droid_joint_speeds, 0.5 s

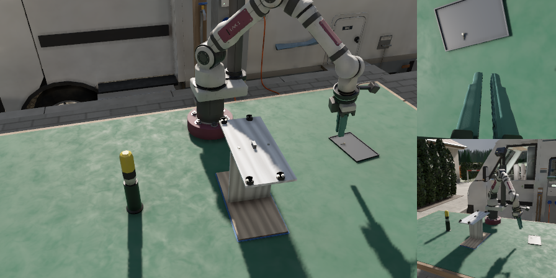R joints -41 38 93 4 58 117, 296 340 115, -14 21 -97, 96 -21 -18, 11. Camera 1079 -308 745, -78 22 -58, 27 96 0

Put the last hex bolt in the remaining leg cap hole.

[-0.57, 0.40, -0.42, -0.55, 0.01, 0.69, 0.87]
